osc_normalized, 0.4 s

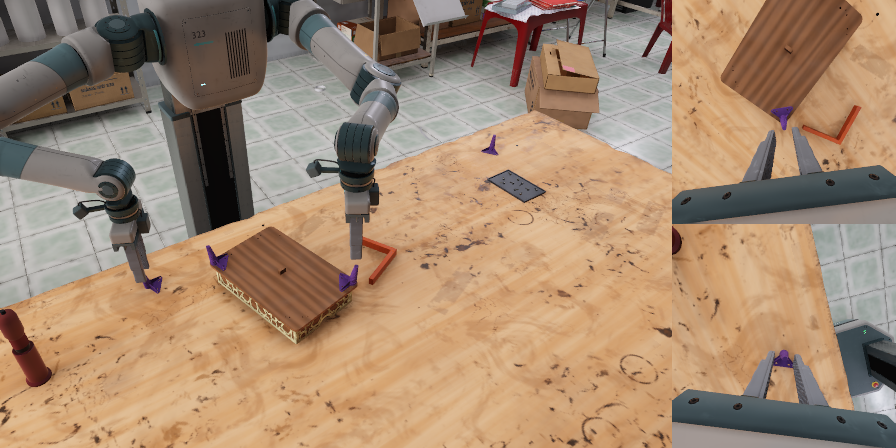R 424 -392 812, -1 0 -100, -90 44 1, 34. L 744 0 927, 0 1 -100, -84 54 0, 30. Base. Camera 1458 -525 1684, -66 44 -62, 55 83 0

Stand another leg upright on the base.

[0.001, 0.004, -0.054, 0.000, 0.000, 0.000, 0.46, 0.000, 0.000, 0.000, 0.000, 0.000, 0.000, 0.53, 0.000, 0.000, 0.000]
